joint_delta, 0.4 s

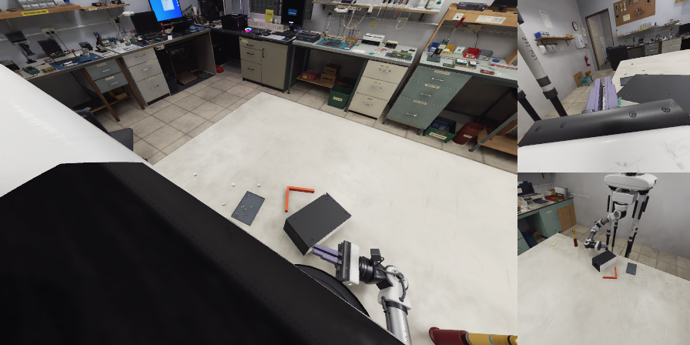R joints 108 54 -116 110 -36 92 -98, 477 -8 132, -25 96 12, 97 25 1, 6. Torso joints 683. Base. Head 35 50. Camera 233 44 710, 53 37 -77, 57 -82 0

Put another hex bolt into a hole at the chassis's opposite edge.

R481492510485499498500494 E499500
